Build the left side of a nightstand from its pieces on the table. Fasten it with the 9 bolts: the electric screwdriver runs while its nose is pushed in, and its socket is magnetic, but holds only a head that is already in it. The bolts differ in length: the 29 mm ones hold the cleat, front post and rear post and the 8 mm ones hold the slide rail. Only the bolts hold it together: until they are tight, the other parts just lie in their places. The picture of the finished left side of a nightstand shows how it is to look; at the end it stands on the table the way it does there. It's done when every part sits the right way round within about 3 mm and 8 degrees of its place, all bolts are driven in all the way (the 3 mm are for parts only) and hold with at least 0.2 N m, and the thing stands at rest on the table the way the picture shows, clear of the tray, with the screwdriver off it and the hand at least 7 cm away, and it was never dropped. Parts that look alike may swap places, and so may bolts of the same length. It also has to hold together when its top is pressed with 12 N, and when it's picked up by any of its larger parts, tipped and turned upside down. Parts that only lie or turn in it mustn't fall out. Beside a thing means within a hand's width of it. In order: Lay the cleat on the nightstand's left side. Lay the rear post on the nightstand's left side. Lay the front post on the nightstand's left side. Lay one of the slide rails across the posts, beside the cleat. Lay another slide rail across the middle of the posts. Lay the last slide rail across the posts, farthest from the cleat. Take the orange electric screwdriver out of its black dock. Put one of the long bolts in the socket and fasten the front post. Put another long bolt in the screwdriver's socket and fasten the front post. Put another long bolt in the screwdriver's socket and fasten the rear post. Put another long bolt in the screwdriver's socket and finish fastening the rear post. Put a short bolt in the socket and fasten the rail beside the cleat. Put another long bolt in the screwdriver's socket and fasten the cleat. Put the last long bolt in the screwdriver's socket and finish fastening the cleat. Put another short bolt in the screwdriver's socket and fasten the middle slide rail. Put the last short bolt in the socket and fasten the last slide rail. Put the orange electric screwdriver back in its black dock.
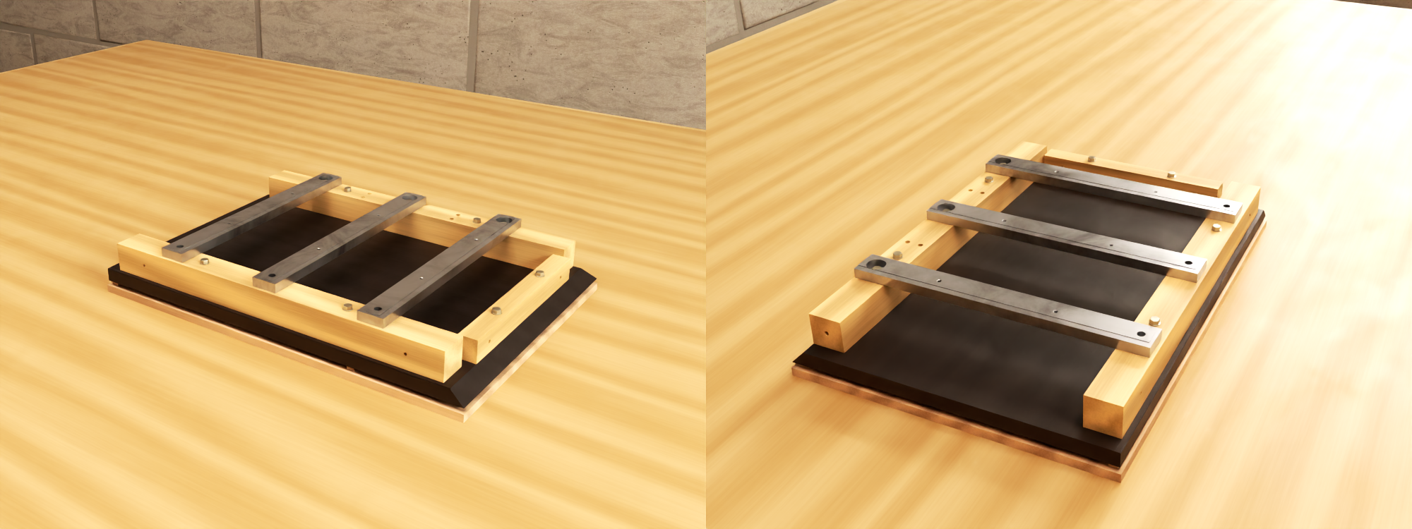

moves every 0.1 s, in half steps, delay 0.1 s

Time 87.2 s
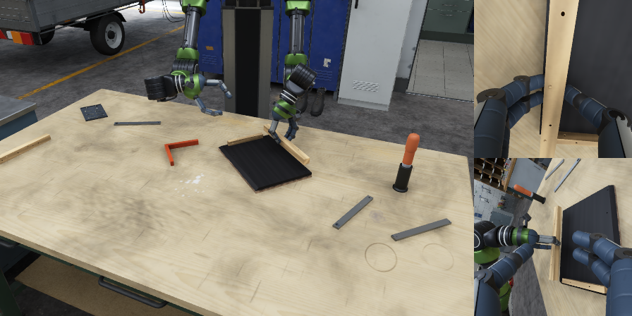C533 R486638551585543470448576460047t500468646i512531646m488531647e444643645 L540678559503600498409502458017t500518645i512484646m488484646e561651649

L503528506
L503522503
L501516501
L501510501
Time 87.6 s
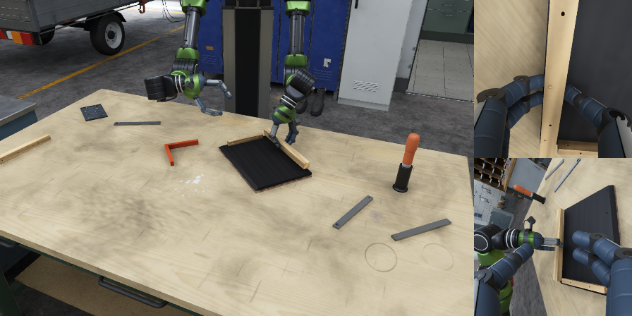C533 R486638551585543470448575460047t500468646i512531646m488531647e444643645 L540682559503600498409502458017t500518645i512484646m488484646e561652651

L499506501
hold
hold
hold
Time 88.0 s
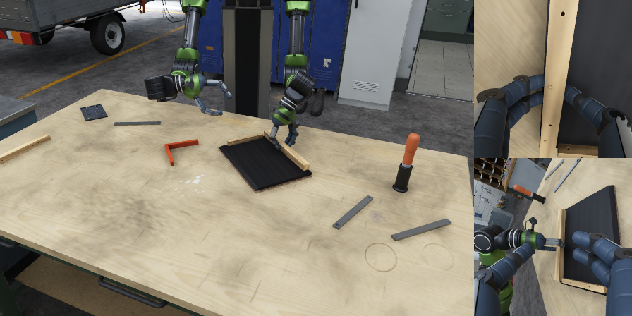C533 R486638551585543470448576460047t500468646i512531646m488531647e444643645 L540683559503600498409502458017t500518645i512484646m488484646e561652651

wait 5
Lm500512496
L503498503500498500500
hold
L503500503
L501502501
L501504501
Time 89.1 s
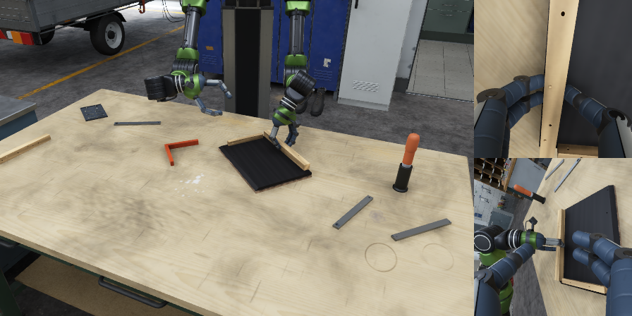C533 R486638551585543469448575460047t500468646i512531646m488531647e444643645 L541684559503600498410502457017t500518645i512484646m488484646e561652651

L501506501
L500506503
L500506503
hold
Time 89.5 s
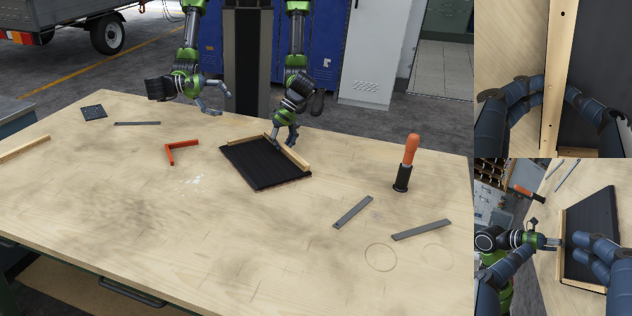C533 R486638551585543469448575460047t500468646i512531646m488531647e444643645 L541684559503600498410502457017t500518645i512484646m488484646e561652651

hold
L500498503
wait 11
Lt500490497i500508497m500509497
Lt500497499i500502499m500503499
Lt500501500i500499500m500499500
Lt500502500i500498500m500498500
Lt500503500i500497500m500497500
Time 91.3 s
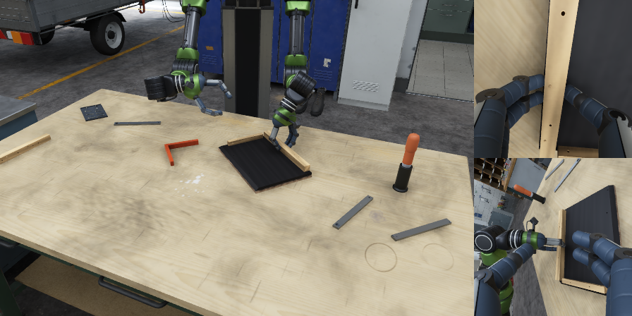C533 R486638551585543469448575460047t500468646i512531646m488531647e444643645 L541684559503600498410502457021t500520645i512482646m488482647e561652651

Lt500504500i500496500m500496500
hold
Lt500502500i500497500m500496500
Lt500504500i500495500m500494500
Lt500505500i500493500m500493500
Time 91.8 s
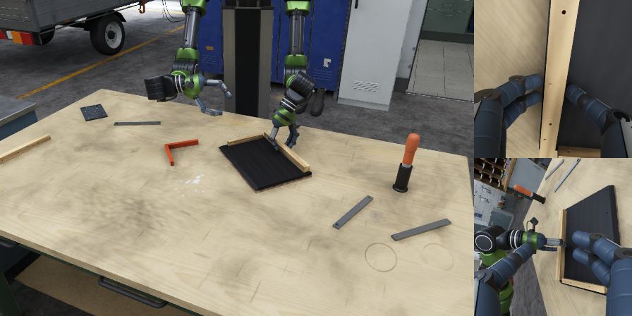C533 R486638551585543469448576460047t500468646i512531646m488531647e444643645 L541684560503600498410502457029t500524645i512478646m488478647e561652651

L501496501
hold
hold
hold
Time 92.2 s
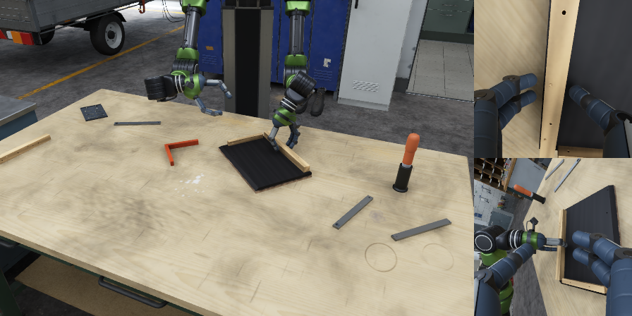C533 R486638551585543469448575460047t500468646i512531646m488531647e444643645 L541684559503600498410502457040t500529646i512472646m488472647e561652651

L499494501t500503500i500497500m500497500
L499480501
L499462501t500505500i500496500m500496500
L501444501i500496500m500496500
L501432501
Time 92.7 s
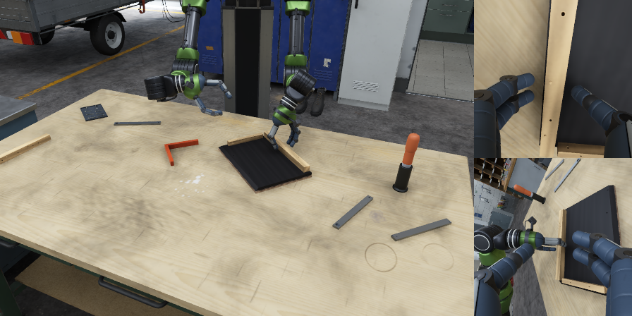C533 R486638551585543470448575460047t500468646i512531646m488531647e444643645 L541681559503600498410502457046t500532646i512469646m488469647e561651650

L501432501
L500442503
L500460503
hold
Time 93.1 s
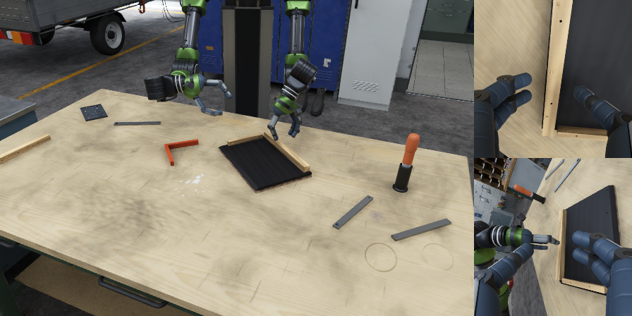C533 R486638551585543470448576460047t500468646i512531646m488531647e444643645 L541671559503600498410502457050t500534645i512467646m488467647e561650647

hold
hold
hold
hold
hold
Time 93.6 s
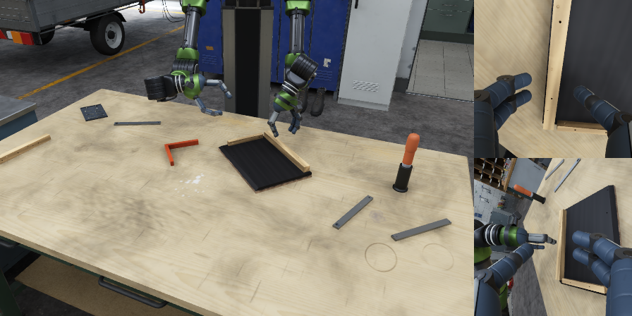C533 R486638551585543469448575460047t500468646i512531646m488531647e444643645 L541669559503600498410502457050t500534645i512467646m488467647e561649647

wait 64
B499498501
B496490507
B490477516
B484464524
B479454530
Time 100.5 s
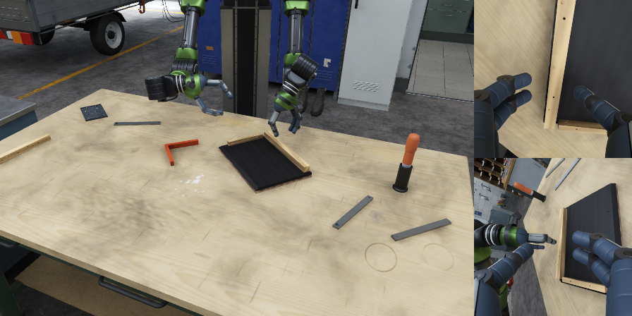C533 R486639553586543472449575459047t500468646i512531646m488531647e439643647 L541670563502600499411501454050t500534645i512467646m488467647e555649653

B477448534
B477448535
B480453532
B484463526
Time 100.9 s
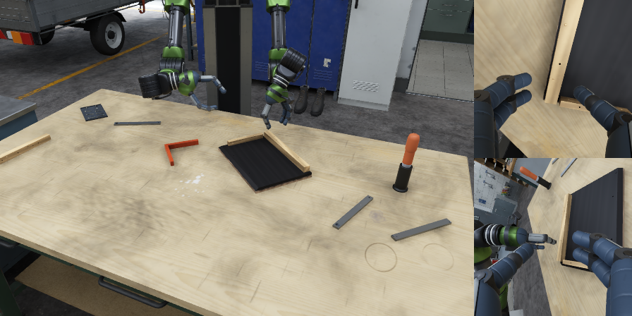C533 R480638563589542481454576453047t500468646i512531646m488531647e425643651 L533669579503600498416502445050t500534645i512467646m488467647e540649669

B489475517
B495488508
B495492506
B489484512
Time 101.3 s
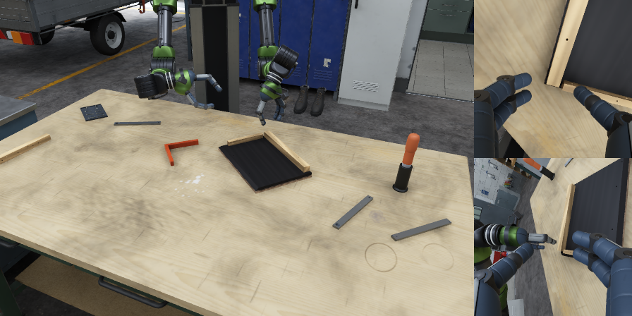C533 R478638566589542485456576452047t500468646i512531646m488531647e420643651 L530669584503600499419502442050t500534645i512467646m488467647e535649674

B480471522
B473460529
B469453533
B468452534
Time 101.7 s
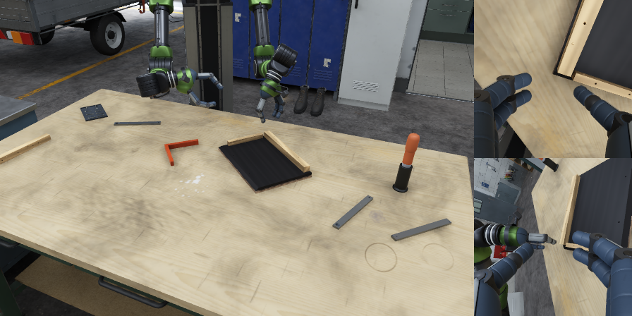C533 R476638574590543491459575448047t500468646i512531646m488531647e410643656 L527669596503600499423502436050t500534645i512467646m488467647e523650688

B471455533
B476463528
B482473520
B490486510
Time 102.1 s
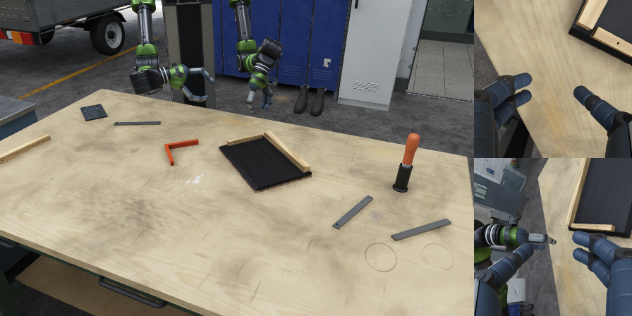C533 R470638584591542500464576445047t500468646i512531646m488531647e399643659 L519669611504600499429502429050t500534645i512467646m488467647e509649700

hold
hold
hold
hold
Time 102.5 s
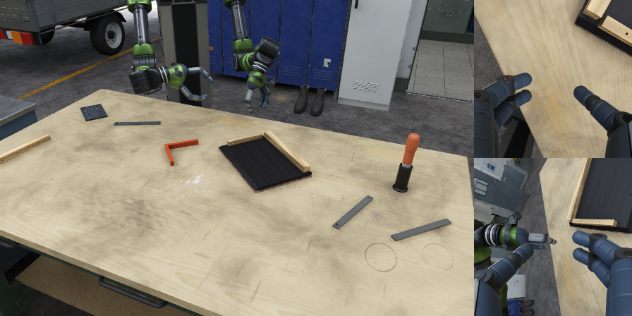C533 R471639585590543500465575445047t500468646i512531646m488531647e399643660 L519670612503600499430502429050t500534645i512467646m488467647e508649701

hold
hold
hold
hold
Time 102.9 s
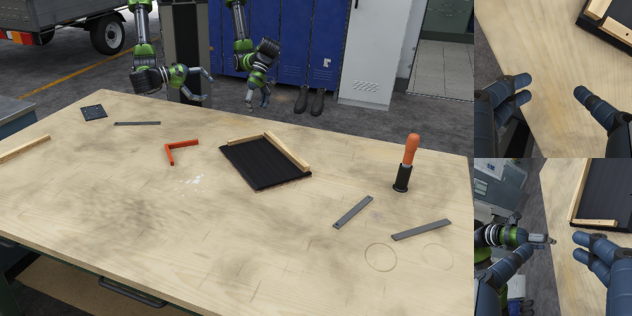C533 R470638586591543500465575445047t500468646i512531646m488531647e399643660 L518669612503600499430502429050t500534645i512467646m488467647e508649701

hold
hold
hold
hold
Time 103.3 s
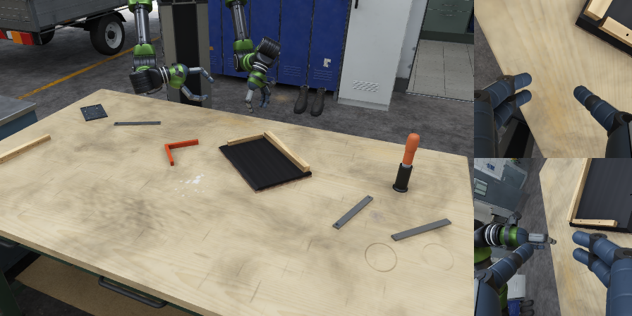C533 R470638586590543500465575445047t500468646i512531646m488531647e399643660 L519669612503600499430502429050t500534645i512467646m488467647e508649701

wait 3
R499498501t500498500i500502500m500502500
R494500494496502501500
R487504487489504503500t500494500i500506500m500505500
R477510475479508507500m500505500
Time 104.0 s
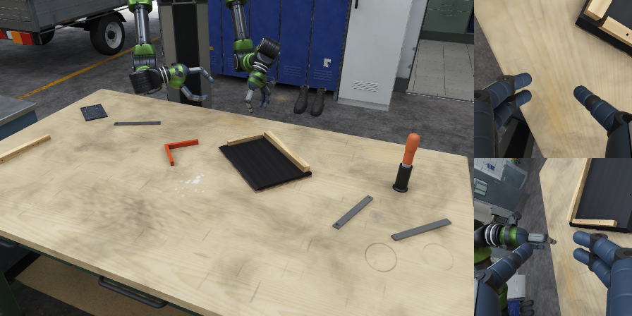C533 R470638585590543500464575444050t500466646i512533646m488533647e398643660 L519669612503600499430502429050t500534645i512467646m488467647e508649701

R469514463470512510500t500495500i500505500m500505500
R462516453463514514500t500494500i500507500m500507500
R456518448459516516500i500505500
R450518445458514517500t500491500i500509500m500509500
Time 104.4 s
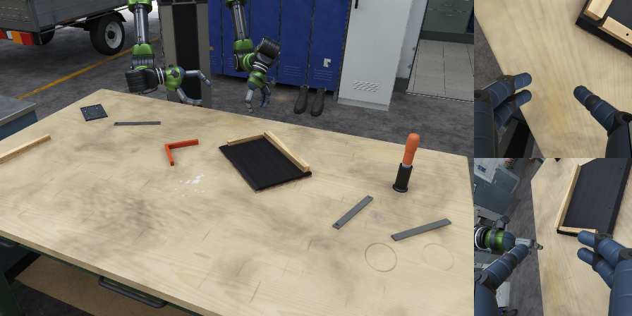C533 R465641579587547487457563435063t500459646i512539646m488539647e396642659 L519669612503600499430502429050t500534645i512467646m488467647e508649701

R445516445456514519500t500495500i500505500m500505500
R443514446456512521500t500490500i500510500m500510500
R439514448456512521500t500495500i500505500m500505500
R438512449456510521500t500490500i500511500m500511500
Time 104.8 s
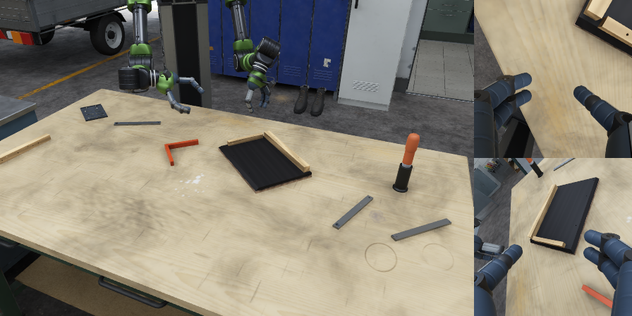C533 R456644569581550469446541427080t500451646i512548647m488548647e394642658 L519669612503600499430502429050t500534645i512467646m488467647e508649701

R435512452458510523500t500495500i500505500m500505500
R431508454456508524500t500489500i500511500m500511500
R429508455458506526500t500495500i500505500m500505500
R428506456456504527500t500489500i500511500m500511500
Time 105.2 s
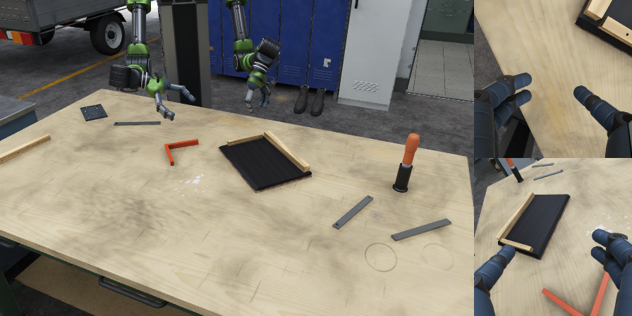C533 R446646561573550453439516422099t500441646i512557647m488557647e390642657 L519669612503600499430502429050t500534645i512467646m488467647e508649701

R426506458459504527500t500495500i500506500m500506500
R425504462459502530500t500489500i500511500m500511500
R422502465461502531500t500495500i500506500m500505500
R422502468462500533500t500492500i500508500m500508500
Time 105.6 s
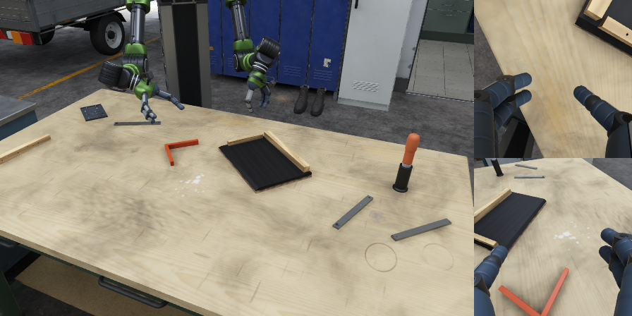C533 R434647553565548440437489423120t500431646i512568647m488568647e387641657 L519669612503600499430502429050t500534645i512467646m488467647e508649701

R419502471462498533500
R418500472463496534500
R415500475465496535500m500501500
R416500479468496535500
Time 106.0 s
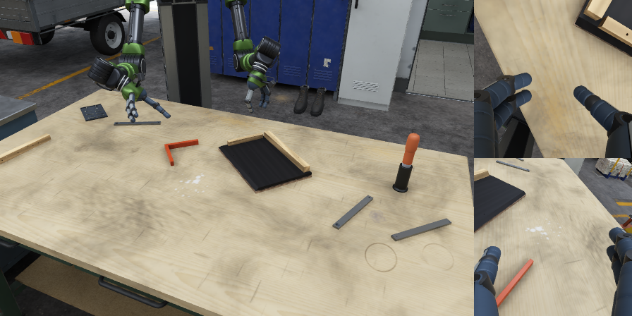C533 R420648548557545431443462427126t500425646i512574647m488574647e384640656 L519669612503600499430502429050t500534645i512467646m488467647e508649701

R415500483469494537500
R414500488470492538500
R412500489472490540500
R411500490473490541500
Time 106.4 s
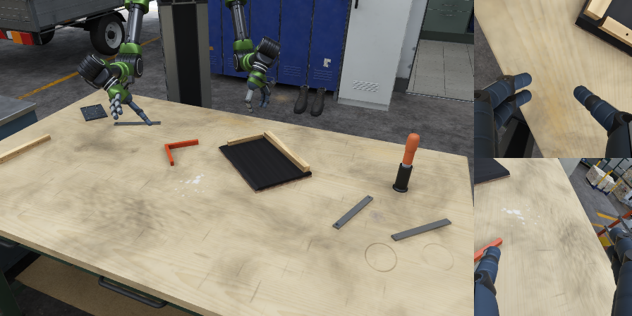C533 R407648545551543426455439434126t500425646i512574647m488574647e380640656 L519669612503600499430502429050t500534645i512467646m488467647e508649701

R411500493475490543500
R407500498479488544500
R405500502482488544500
R404500506483486545500
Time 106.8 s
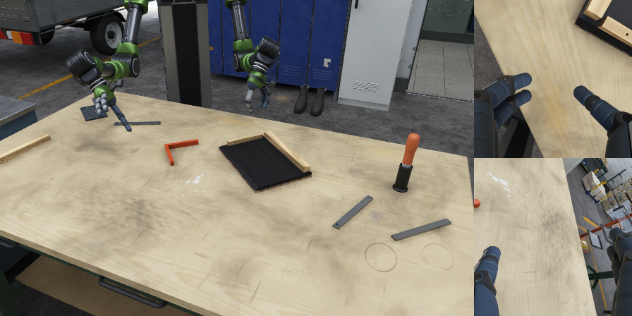C533 R392649543546544423476423441126t500425646i512574647m488574647e376639656 L519669612503600499430502429050t500534645i512467646m488467647e508649701

R402504510486486545500
R401504515489486545500
R400504519493484547500
R398504523496484547500
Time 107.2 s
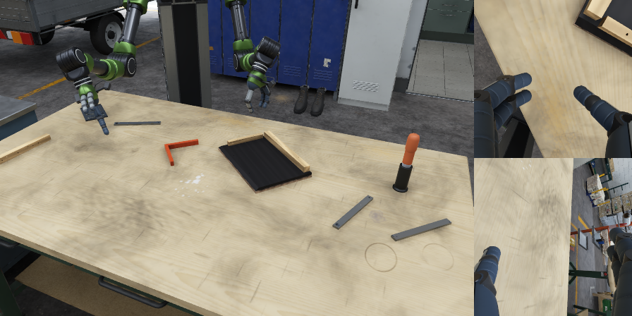C533 R376650544541548423500415447126t500425646i512574647m488574647e372639656 L519669612503600499430502429050t500534645i512467646m488467647e508649701

R397506527500482545500
R397508533506482542500
R397512539513482541500
R397514544520482540500
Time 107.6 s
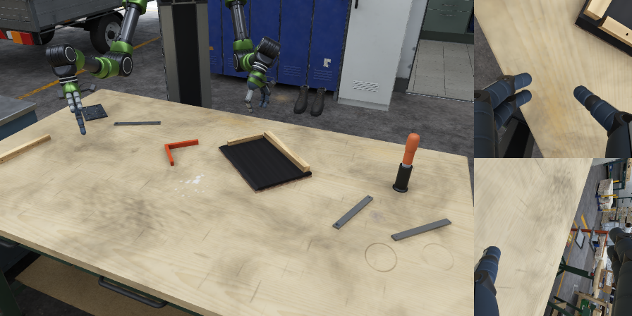C533 R359651548536558427526418448126t500425646i512574647m488574647e368637656 L519669612503600499430502429050t500534645i512467646m488467647e508649701

R398518548524482538500
R398518551527482535500
R400518550530482535500
R400520550530482535500
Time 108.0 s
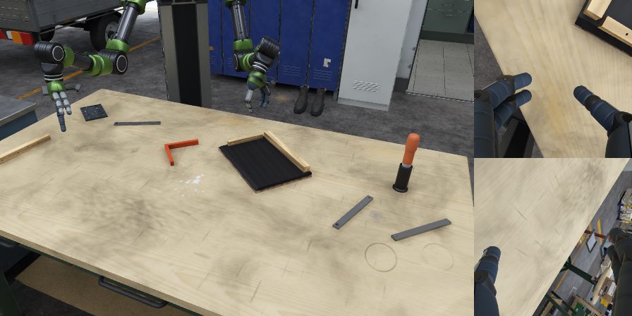C533 R342655556530573439547433443126t500425646i512574647m488574647e363634654 L519669612503600499430502429050t500534645i512467646m488467647e508649701

R403520550530482535500
R403520550528482537500
R403520550528482537500
R403522550528482537500
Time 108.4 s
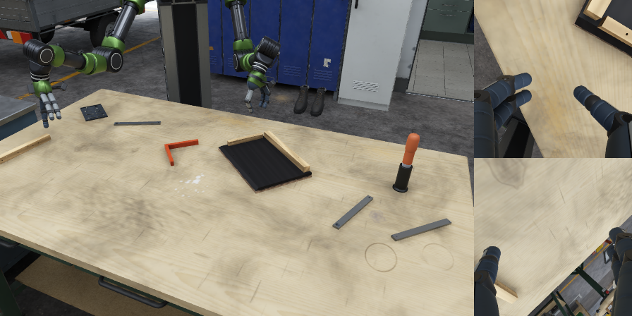C533 R326659564520587454565453440126t500425646i512574647m488574647e359631653 L519669612503600499430502429050t500534645i512467646m488467647e508649701

R401522551528482537500
R401524551530482535500
R403522547528482534500
R408520544527484532500
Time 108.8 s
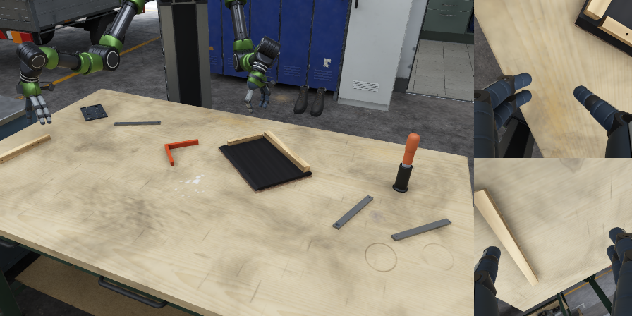C533 R310663572506595470578476442126t500425646i512574647m488574647e356630653 L519669612503600499430502429050t500534645i512467646m488467647e508649701

R420516539523484531500
R438512531518488524500
R456508524513492518500
R475504514
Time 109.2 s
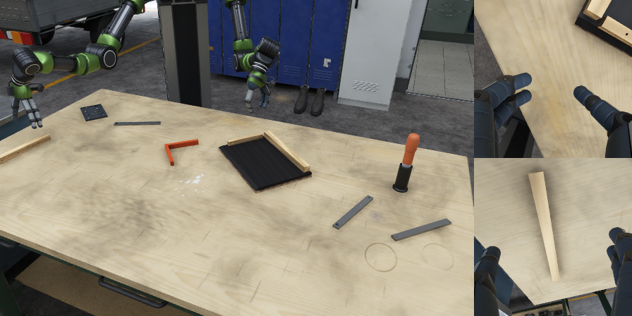C533 R297666578494598482584496447126t500425646i512574647m488574647e355629653 L519669612503600499430502429050t500534645i512467646m488467647e508649701

hold
hold
hold
hold
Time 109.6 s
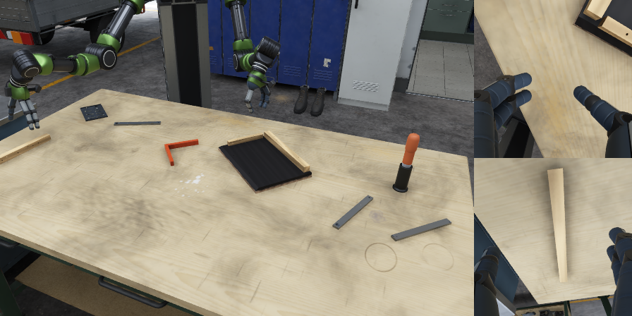C533 R294667579490598484585500447126t500425646i512574647m488574647e354629653 L519669612503600499430502429050t500534645i512467646m488467647e508649701

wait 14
R501498501t500501500i500499500m500498500
R501502501t500509503i500493502m500493502
R503508500t500516505i500488504m500488504
R504516499t500524506i500482505m500482505
R506522497t500516503i500487503m500487503
R506528497t500515501i500488502m500488502
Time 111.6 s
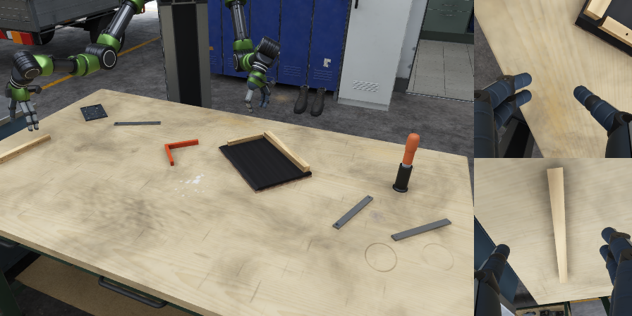C533 R295669578490598484585500447099t500444651i512560651m488560651e355629653 L519669612503600499430502429050t500534645i512467646m488467647e508649701

R507530496500498500500t500504499i500496500m500496500
R506530494t500507499i500493500m500494500
R506530494t500501499i500498499m500498499
R506530494t500506499i500494499m500494499
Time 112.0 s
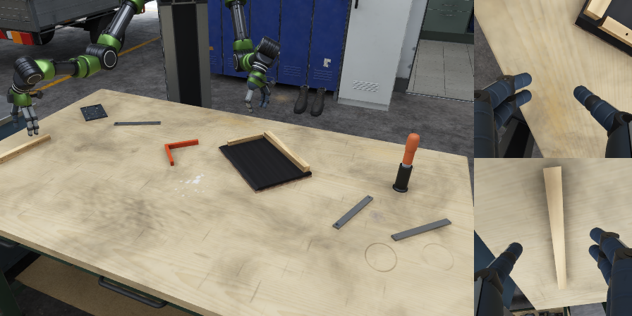C533 R295674577491598484585500448081t500454651i512551652m488552652e355629653 L519669612503600499430502429050t500534645i512467646m488467647e508649701

R507532496t500501498i500498498m500498498
R507534496t500507498i500494499m500494499
R506538497t500503497i500497498m500497498
R503540500t500510497i500491498m500491498
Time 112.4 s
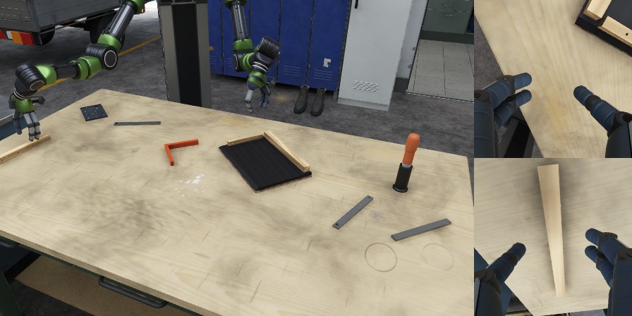C533 R296680576491598484585500448071t500459649i512546650m488546650e356629653 L519669612503600499430502429050t500534645i512467646m488467647e508649701

R501540501t500514495i500486496m500486496
R501540501t500522493i500479495m500478495
R503534503t500524492i500476494m500475494
R503526503t500518494i500480495m500480495
